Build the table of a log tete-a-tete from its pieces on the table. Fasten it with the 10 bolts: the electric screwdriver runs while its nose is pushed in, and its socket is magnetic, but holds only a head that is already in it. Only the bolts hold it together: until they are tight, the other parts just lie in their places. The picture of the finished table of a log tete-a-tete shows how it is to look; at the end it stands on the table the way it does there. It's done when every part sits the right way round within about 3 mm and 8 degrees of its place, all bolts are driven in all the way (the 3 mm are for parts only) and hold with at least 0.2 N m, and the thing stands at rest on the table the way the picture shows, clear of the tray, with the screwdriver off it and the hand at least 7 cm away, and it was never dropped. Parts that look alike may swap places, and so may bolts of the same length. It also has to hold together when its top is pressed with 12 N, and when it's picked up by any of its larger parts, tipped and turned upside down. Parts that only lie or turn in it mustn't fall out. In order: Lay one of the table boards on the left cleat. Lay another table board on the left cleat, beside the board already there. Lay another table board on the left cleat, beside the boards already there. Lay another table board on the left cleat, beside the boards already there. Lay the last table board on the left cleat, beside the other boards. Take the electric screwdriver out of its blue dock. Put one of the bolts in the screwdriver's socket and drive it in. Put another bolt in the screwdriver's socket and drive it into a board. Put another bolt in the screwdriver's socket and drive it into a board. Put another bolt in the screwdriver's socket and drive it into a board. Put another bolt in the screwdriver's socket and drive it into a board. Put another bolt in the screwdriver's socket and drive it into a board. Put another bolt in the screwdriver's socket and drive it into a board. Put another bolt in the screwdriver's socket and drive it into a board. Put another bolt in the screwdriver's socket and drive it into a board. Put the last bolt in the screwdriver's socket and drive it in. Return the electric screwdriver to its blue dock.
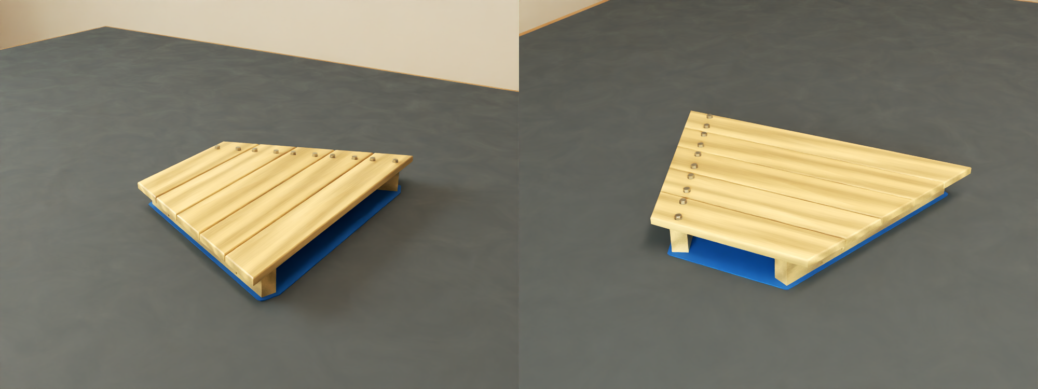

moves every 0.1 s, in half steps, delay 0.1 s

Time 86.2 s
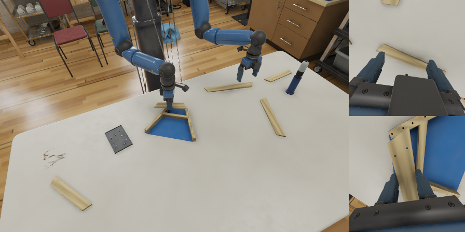C549 R487692435499600500488500401038e427634489 L594680470500600500408500462094e535632524

R532520509500518500500
R514518503500508500500
R504512500
R500506500
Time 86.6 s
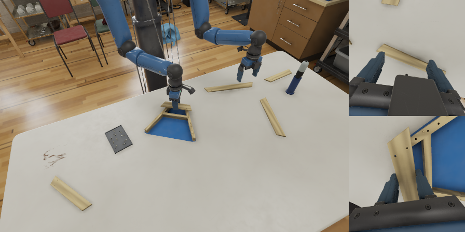C549 R494696437499600500476500403038e432633487 L594680470500600500408500462094e535632524

R500502500
hold
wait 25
R500502500
R500506500502500500500
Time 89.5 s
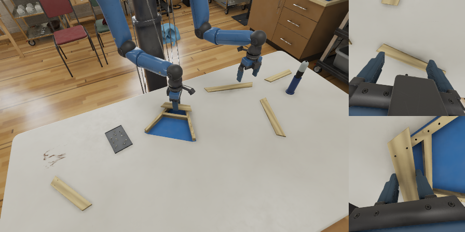C549 R494697437499600500476500403038e432633487 L594680470500600500408500462094e535632524

R502508500
R502512498
R502512500
R502508500
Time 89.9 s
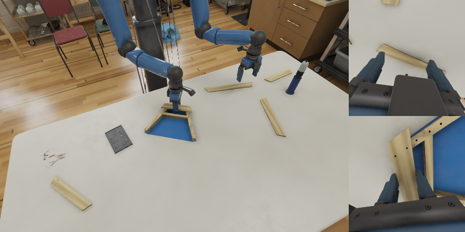C549 R494699437499600501476501403038e432633486 L594680470500600500408500462094e535632524

R500504500
hold
R498504500500500500515
R498504500500500500510
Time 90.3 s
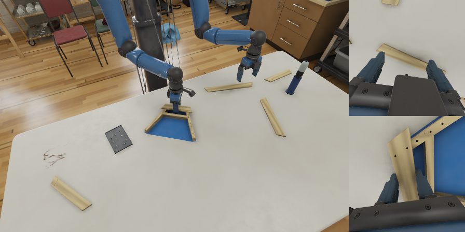C549 R494700437499600501476501403038e432633486 L593680470500600500408500462094e535632524

hold
hold
R500500502
hold
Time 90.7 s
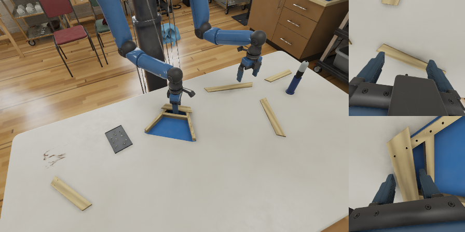C549 R494700437499600501476501403048e432633486 L594680470500600500408500462094e535632524

hold
hold
hold
hold
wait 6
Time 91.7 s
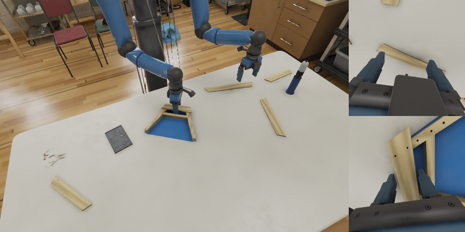C549 R494700437499600501476501403048e432633486 L594680470500600500408500462094e535632524

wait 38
R500498500
R500494500
R500488500
R500476500
R500466500
